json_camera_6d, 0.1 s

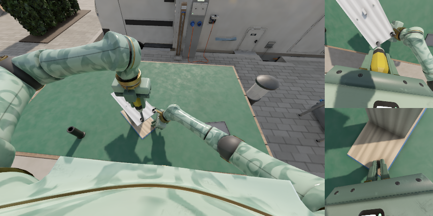R -61 106 714, -57 40 71, 9 -84 54, 9. L -95 -14 428, 0 54 84, 100 7 -5, 33. Base. Head 5 57. Camera 677, 0 -55 -84
{"right": {"position": [-0.061, 0.106, 0.714], "rotation": [-0.816, -0.371, -0.442, 0.087, -0.836, 0.542], "gripper": 0.009}, "left": {"position": [-0.095, -0.014, 0.428], "rotation": [0.084, -0.839, 0.538, 0.996, 0.070, -0.046], "gripper": 0.033}, "base": [0.000, 0.000, 0.000], "head": [0.094, 0.991]}

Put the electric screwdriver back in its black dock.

{"right": {"position": [-0.061, 0.107, 0.715], "rotation": [-0.817, -0.371, -0.441, 0.086, -0.835, 0.543], "gripper": 0.010}, "left": {"position": [-0.095, -0.015, 0.428], "rotation": [0.085, -0.840, 0.536, 0.996, 0.070, -0.047], "gripper": 0.000}, "base": [0.000, 0.000, 0.000], "head": [0.095, 0.991]}
